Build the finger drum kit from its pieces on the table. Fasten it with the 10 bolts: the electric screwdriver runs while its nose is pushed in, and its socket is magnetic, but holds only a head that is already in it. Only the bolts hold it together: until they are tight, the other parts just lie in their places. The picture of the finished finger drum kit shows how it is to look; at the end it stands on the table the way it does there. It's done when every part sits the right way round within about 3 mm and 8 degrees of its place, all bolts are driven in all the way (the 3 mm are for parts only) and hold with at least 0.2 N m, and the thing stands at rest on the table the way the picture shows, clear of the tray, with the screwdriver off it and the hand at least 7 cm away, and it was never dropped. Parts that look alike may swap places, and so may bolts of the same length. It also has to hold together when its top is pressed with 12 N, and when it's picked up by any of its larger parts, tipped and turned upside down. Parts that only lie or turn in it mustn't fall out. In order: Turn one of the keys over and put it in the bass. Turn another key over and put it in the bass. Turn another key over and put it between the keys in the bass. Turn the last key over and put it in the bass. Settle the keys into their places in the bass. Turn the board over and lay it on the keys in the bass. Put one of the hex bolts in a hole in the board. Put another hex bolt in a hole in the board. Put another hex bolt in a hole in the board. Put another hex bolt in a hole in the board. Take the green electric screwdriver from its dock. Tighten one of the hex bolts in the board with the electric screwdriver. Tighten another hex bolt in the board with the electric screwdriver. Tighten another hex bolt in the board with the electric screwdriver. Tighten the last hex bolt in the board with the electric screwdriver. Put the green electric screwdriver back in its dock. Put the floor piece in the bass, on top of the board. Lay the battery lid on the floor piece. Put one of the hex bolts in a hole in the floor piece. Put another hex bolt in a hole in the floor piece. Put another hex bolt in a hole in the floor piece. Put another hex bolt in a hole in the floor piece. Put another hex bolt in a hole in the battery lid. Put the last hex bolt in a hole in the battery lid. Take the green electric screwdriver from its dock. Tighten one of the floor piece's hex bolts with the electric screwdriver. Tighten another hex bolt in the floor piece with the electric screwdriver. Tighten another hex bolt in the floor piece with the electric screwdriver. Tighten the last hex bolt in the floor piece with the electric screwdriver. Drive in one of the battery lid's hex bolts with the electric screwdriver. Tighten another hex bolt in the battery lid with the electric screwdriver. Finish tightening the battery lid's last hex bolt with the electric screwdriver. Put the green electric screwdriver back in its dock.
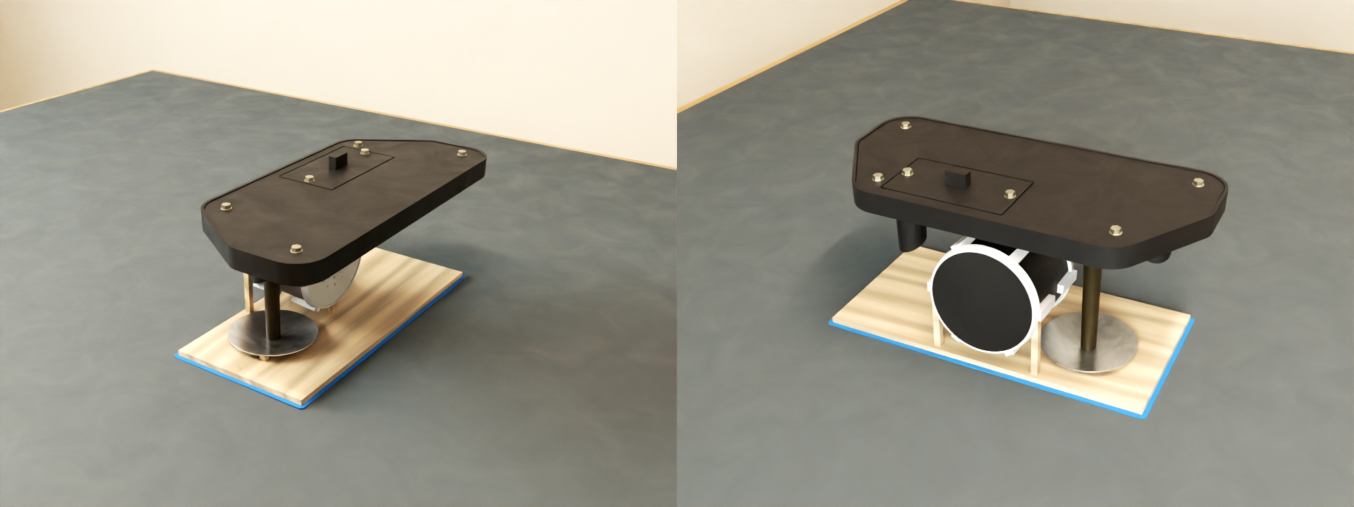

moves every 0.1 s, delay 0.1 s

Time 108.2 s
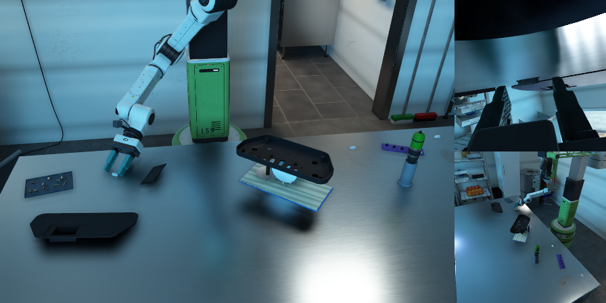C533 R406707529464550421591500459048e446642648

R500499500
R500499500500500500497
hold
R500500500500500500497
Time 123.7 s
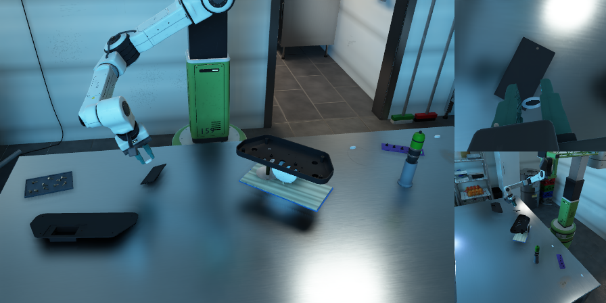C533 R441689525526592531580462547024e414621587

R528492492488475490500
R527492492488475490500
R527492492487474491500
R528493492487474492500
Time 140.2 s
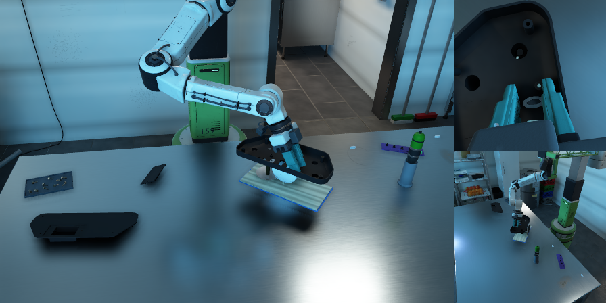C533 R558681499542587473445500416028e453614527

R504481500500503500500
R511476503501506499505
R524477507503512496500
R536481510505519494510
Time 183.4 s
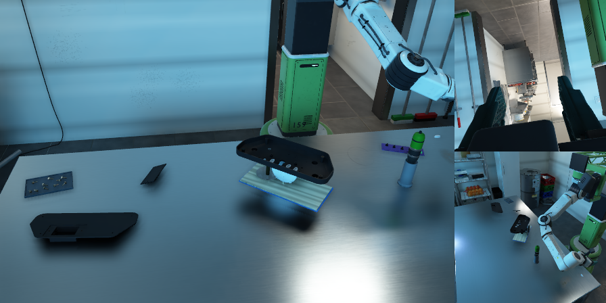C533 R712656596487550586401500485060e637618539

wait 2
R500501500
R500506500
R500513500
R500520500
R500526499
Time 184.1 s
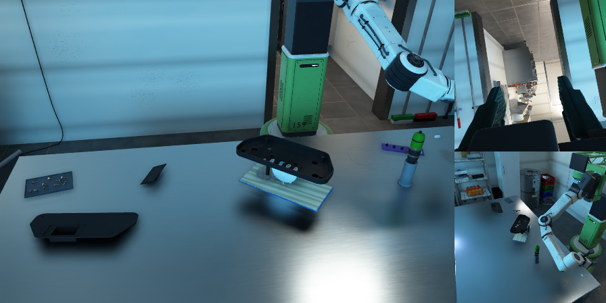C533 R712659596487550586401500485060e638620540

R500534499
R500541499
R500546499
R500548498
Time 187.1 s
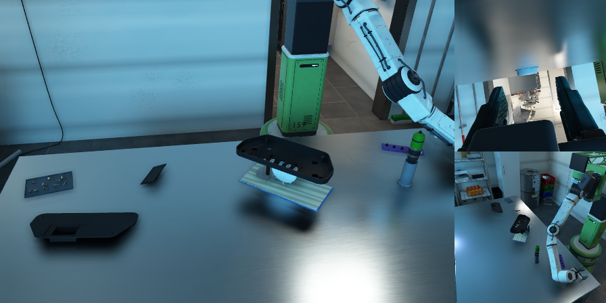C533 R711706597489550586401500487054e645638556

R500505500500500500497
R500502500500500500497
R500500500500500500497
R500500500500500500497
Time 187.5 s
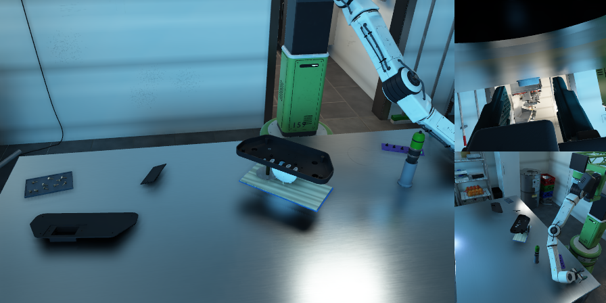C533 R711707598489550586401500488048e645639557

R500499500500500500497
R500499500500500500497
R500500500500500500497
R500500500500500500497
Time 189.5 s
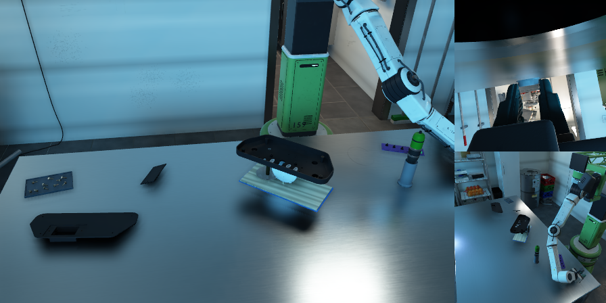C533 R711707597489550586401500488022e645639557

hold
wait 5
R500499500499500500500
R500499501496500499500
R500498501492500499500
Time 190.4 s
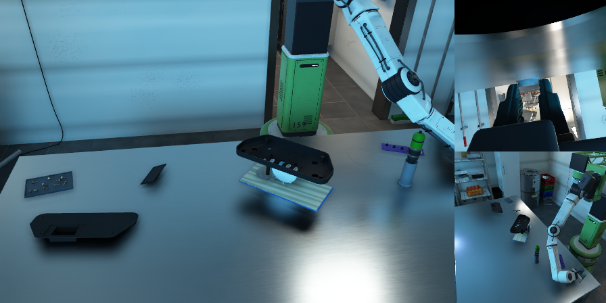C533 R711707598489552585401500488022e645638556

R500497501488500498500
R500497501483500498500
R499498502479500498500
R500499502476500497500
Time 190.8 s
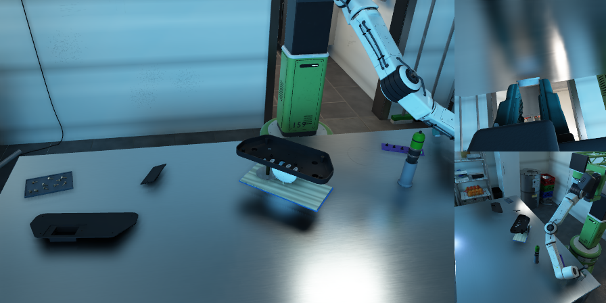C533 R711706598491571570401500488022e641632549

R500500502474500497500e508468480
R500500502473500497500
R500501502473500497500
R500501501473500497500
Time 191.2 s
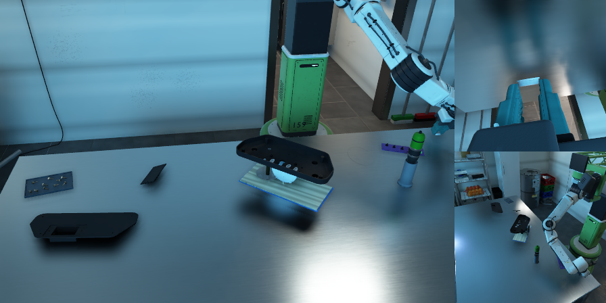C533 R711707599496594533401500488021e647618543

R500502500473500497500
R500503500474500497500
R500504500475500497497
R500504500477500497500
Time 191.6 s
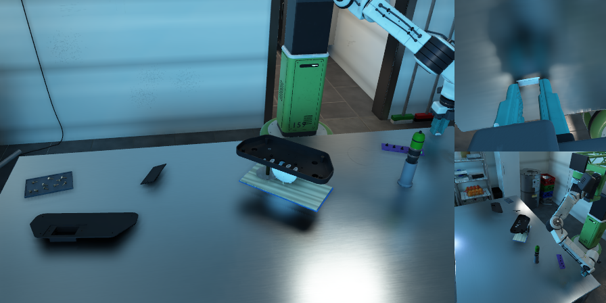C533 R711708599500600501401500487021e664606547

R500503500481500497500
R500502500486501498500
R500502499490501499500
R500501499493500499500
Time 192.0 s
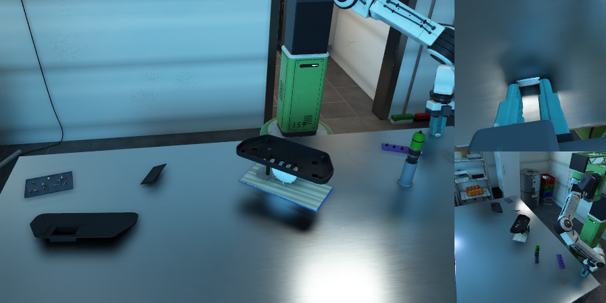C533 R711710599503598479401500488021e673604554

R500500500
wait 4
R500500500500500500521
hold
hold
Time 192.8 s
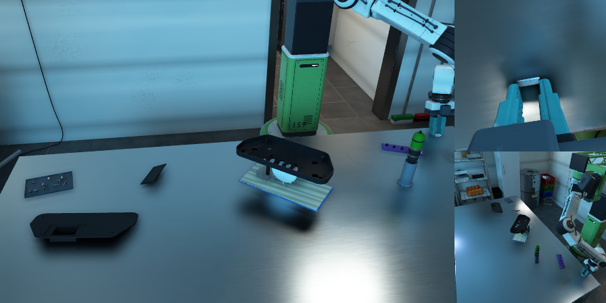C533 R711710599504597476401501488021e675604556

hold
hold
hold
hold
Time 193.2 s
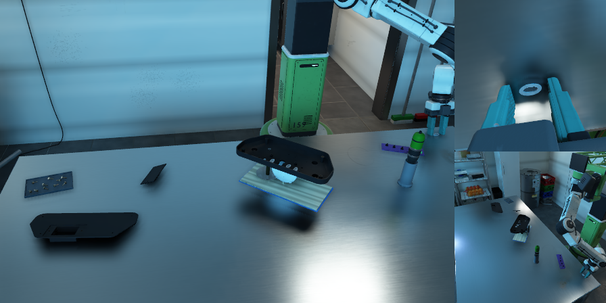C533 R711710599504597476401501488042e675604556

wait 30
R500499500499500500497
R500496498497500500500
R500494497494499499500
R500494495489498499500
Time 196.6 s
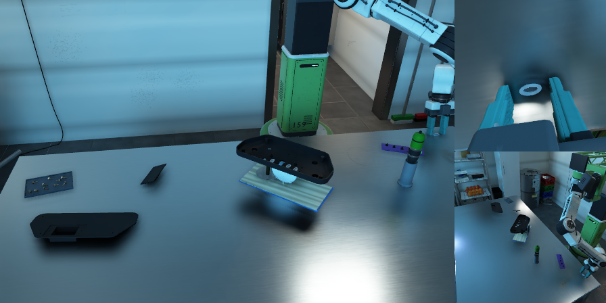C533 R711709598504596472401501487039e676603557

R501495494485497498497
R501496494485497498500
R501497495488498498500
R500502496492499499500
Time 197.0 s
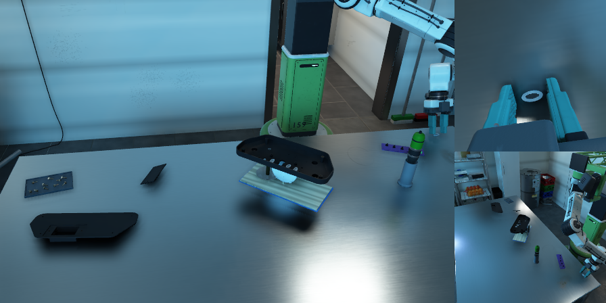C533 R712707596508589456401500483036e683602564

R500505498496500500500
R500504499
R500501500500500500503
hold
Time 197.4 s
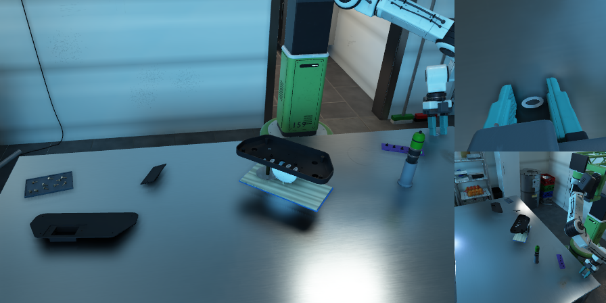C533 R712709595508587451401500483036e684603566

hold
R500500500
R500500500500500500497
hold
hold
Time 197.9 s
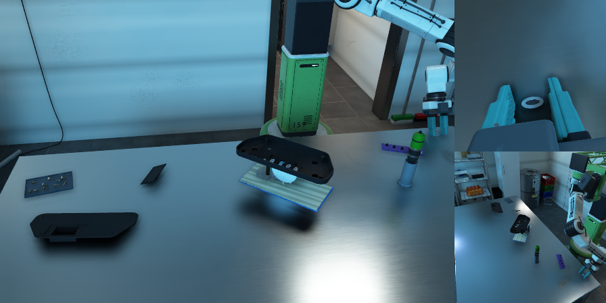C533 R712709595508587451401500483039e683603566

hold
hold
hold
R500500500500500500497
hold
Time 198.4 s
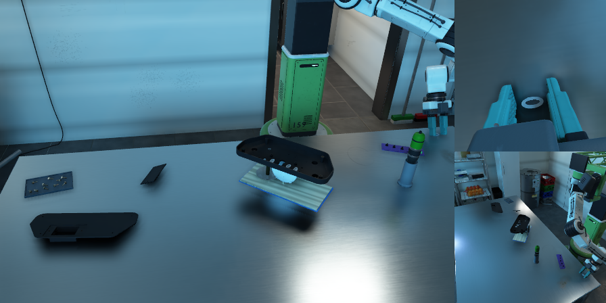C533 R712709595508587451401500483034e683603566

R500499500500500500497
hold
R500500500500500500497
hold
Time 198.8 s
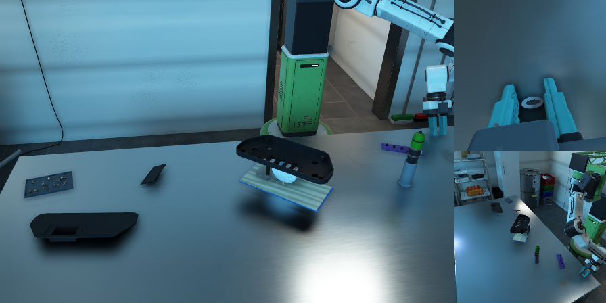C533 R712708595508587451401500483028e683603566

R500500500500500500497
hold
R500499500500500500497
hold
hold
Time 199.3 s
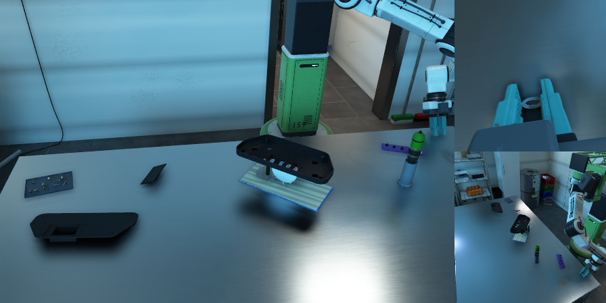C533 R712709595508587451401500483024e683603566

R499500501500500500497
hold
R500500500
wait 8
R499497500
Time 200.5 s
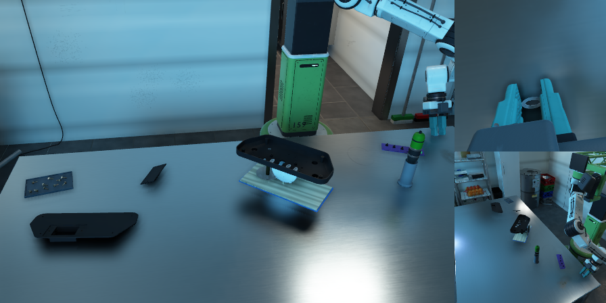C533 R712709595508587451401500483024e683603566

R499491500
R497484497e496491491
R492478491501502499500
R484477483502505499500
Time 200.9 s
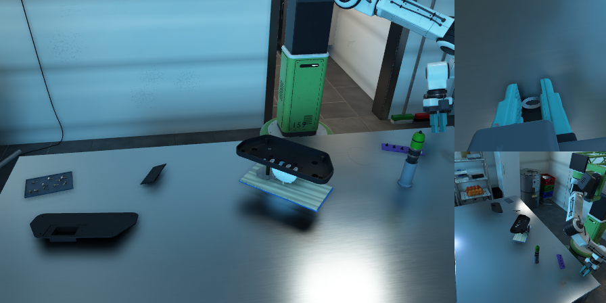C533 R710703593508587451401501484024e682599562

R474480474503507499500
R467482467503509498500
R462483464504511497500
R461483464505512498500
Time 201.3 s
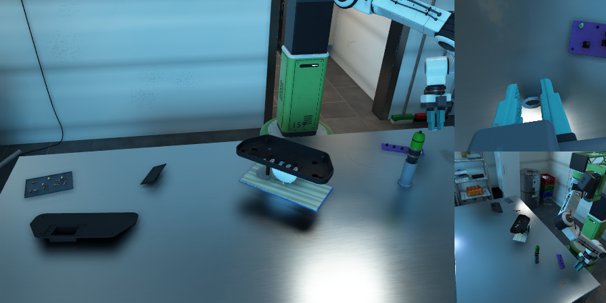C533 R695694579505590456400505499024e669591547

R461483464505513498500
R461483464504513498500
R460483464505514498500
R459483464505515498500
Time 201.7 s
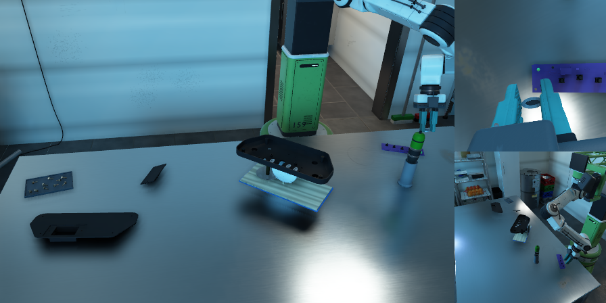C533 R681687565500592461402507516024e648581532

R459483465505515498500
R459483466505516498500
R458483467505517499500
R457484468505517499500
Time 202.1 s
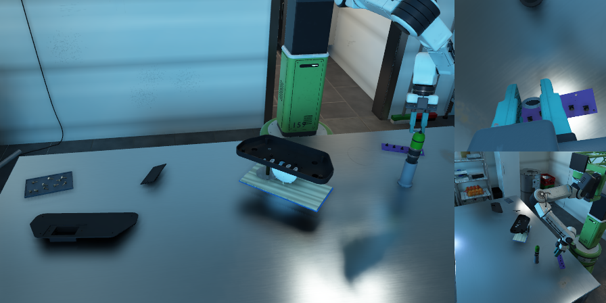C533 R663680550495595469408508539024e621570525

R456484469504518499500
R455484470504519500500
R455484471505520500500e438483510
R453485473505520500500e434492514
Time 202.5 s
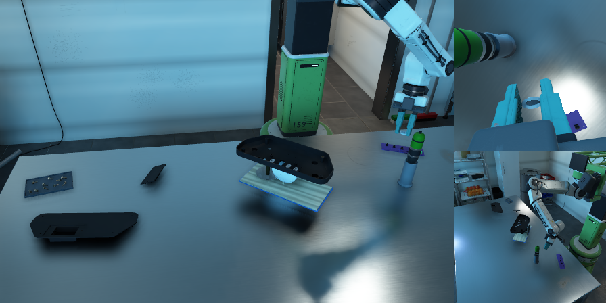C533 R644673538488597478423505563024e595560527

R451488474504521501500
R450491476503522502500e446497519
R450494479503522502500e447505522
R448495481503522502500
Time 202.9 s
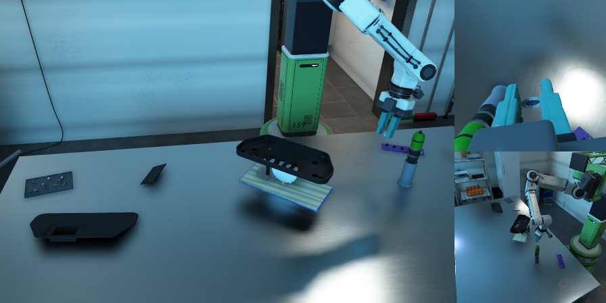C533 R623669527481597488447500585024e571560535

R447495481503523503500
R445495483503523504500
R444496486502523505500
R443496488501523506500e471503520
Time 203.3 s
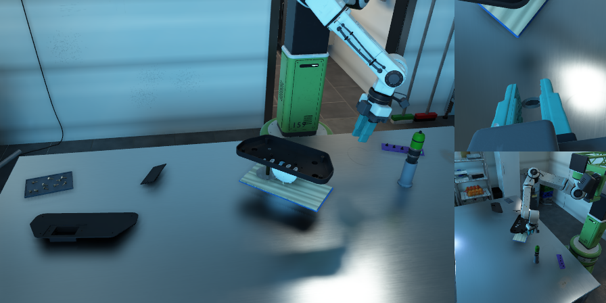C533 R600667520474596500478494597024e557558544

R443497490501522506500e469511522
R443497493501522506500
R444497495501521506500
R443497496500520507500
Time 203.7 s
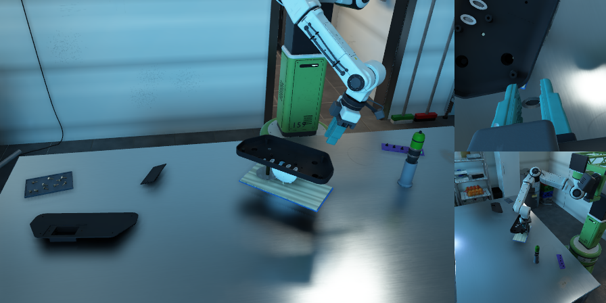C533 R576666517467594511511492599024e546560553

R443499497500519507500e483506516
R443499499500518508500e481512518
R443499500500517508500
R444499501499515507500
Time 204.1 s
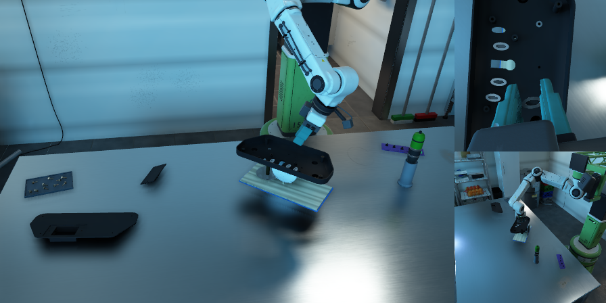C533 R549666516461590522540495591024e539563560

R447499500499514507500
R455504501499511506500e492510508
R468512501500507504500e492520507
R480517501500504503500
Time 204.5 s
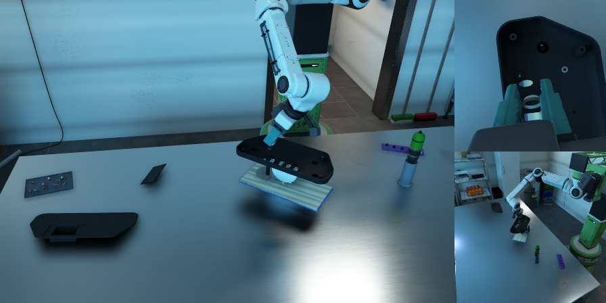C533 R533668516459587527553499585024e535568563

R491516500e498518501
R498511499
R500505500499500500500
hold
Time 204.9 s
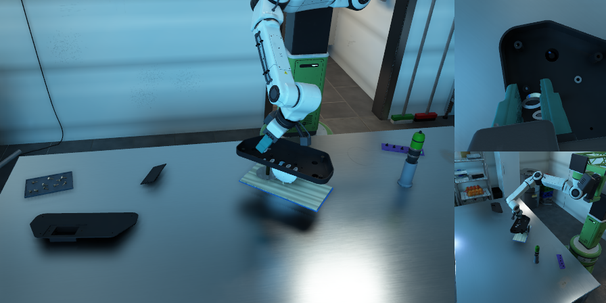C533 R530673516458587527554500584024e535573564

hold
hold
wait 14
R499503501
R498506502
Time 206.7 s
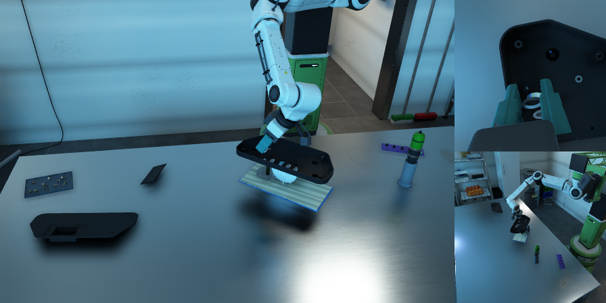C533 R530673516458587527554500584024e535573564

R499509502
R500509501
R500510500
R500511500
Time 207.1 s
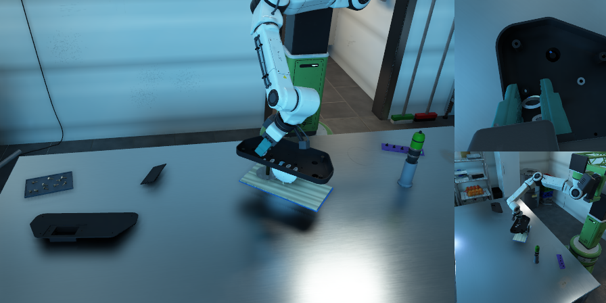C533 R530677517458587527554500584024e535576563

R500510500
R500508500
hold
R500502501
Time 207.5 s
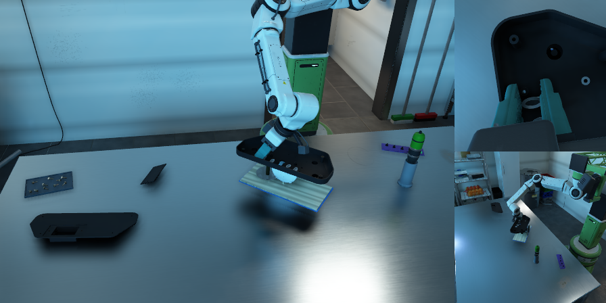C533 R530681517458587527554500584024e535579563

hold
hold
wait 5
R500499499
hold
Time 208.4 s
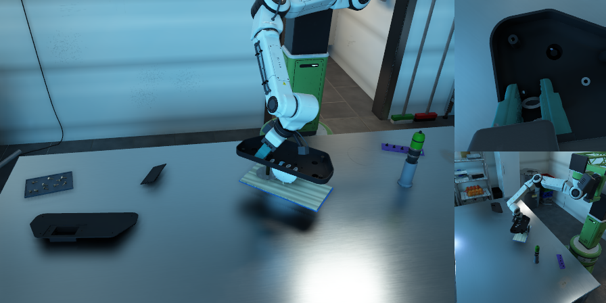C533 R530681517458587527554500584024e535579563

hold
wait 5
R500501501
R500502501
R500502500
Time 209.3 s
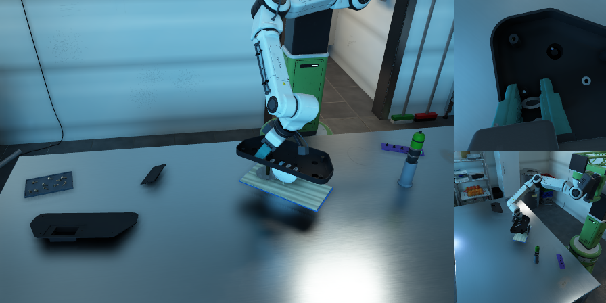C533 R530681517458587527554500584024e535579563

hold
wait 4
R500501501501500499504
hold
hold
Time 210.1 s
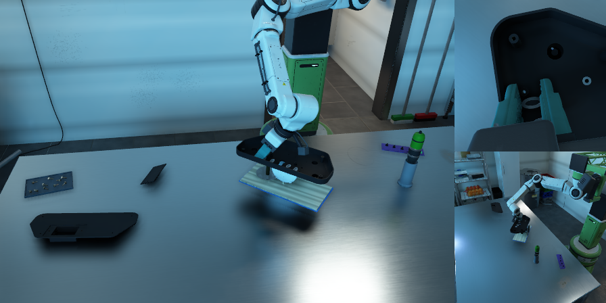C533 R530681517459587528554499584026e535579562

hold
R500501499
hold
hold
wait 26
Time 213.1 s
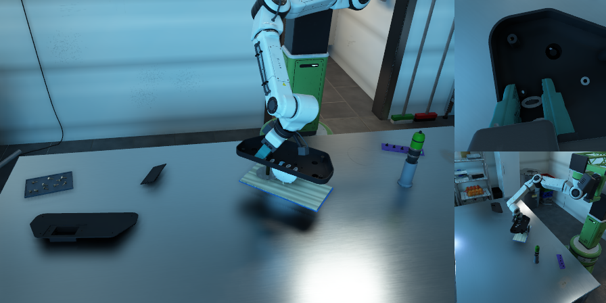C533 R530681517458587528554499584027e535579562

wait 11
R499498499
R499493499
R500486499499500499497
R502481499498500497500
R503484498495500493500
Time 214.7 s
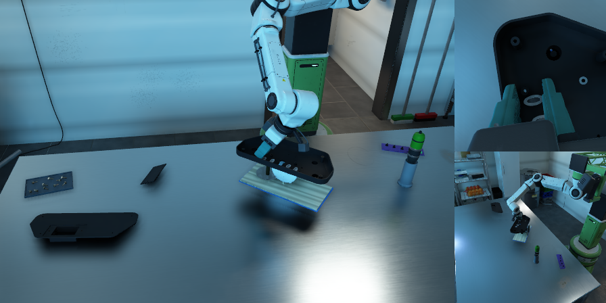C533 R530676516460588527554499584028e534575564

R504492497491500486500
R505500497488501482500
R506503497487501481497
R506506497488500482500
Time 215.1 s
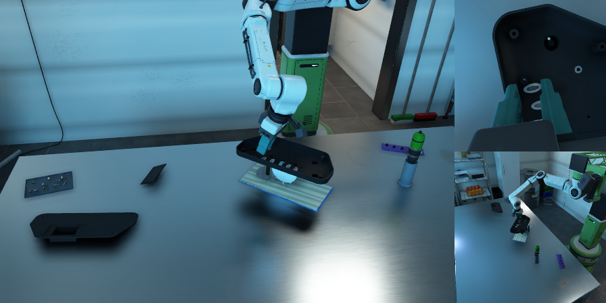C533 R532675515481597513555500584021e527576577

R504506497489500484497
R503508498492500488500
R502510499495500493497
R502511499
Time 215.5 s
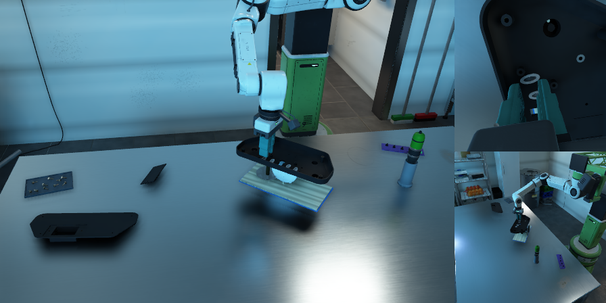C533 R534678514499600501554500584015e523582586

R501510500499500499497
R500508500
R500504501500500500497
hold
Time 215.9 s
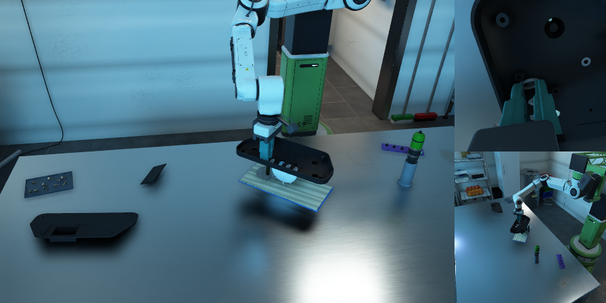C533 R534682514500600500554500584009e523585586

R500499500500500500497
hold
R500500500500500500497
hold
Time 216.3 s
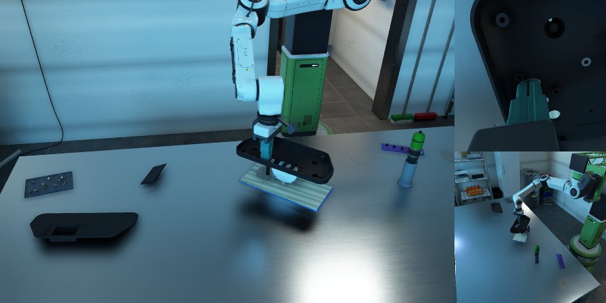C533 R534682514500600500554500584000e523585586

R500502500
R500503500
R500504500
R500505500
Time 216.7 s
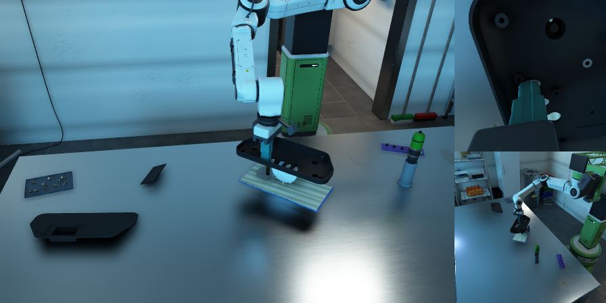C533 R534683514500600500554500584000e523585586

R500506500
R500508500
R500509500
R500510500
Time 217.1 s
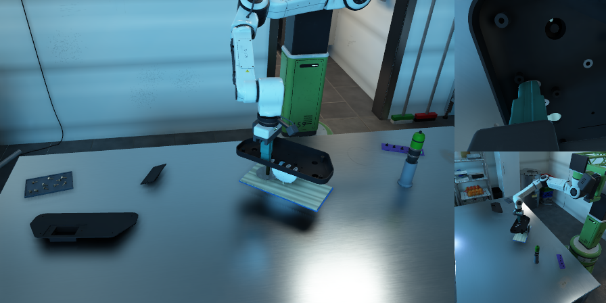C533 R534683514500600500555500584000e523586586

hold
R500510500
hold
hold
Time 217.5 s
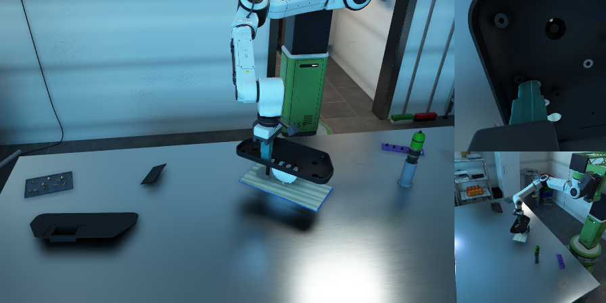C533 R534683514499600500555500584000e523586586

hold
hold
hold
R500510500
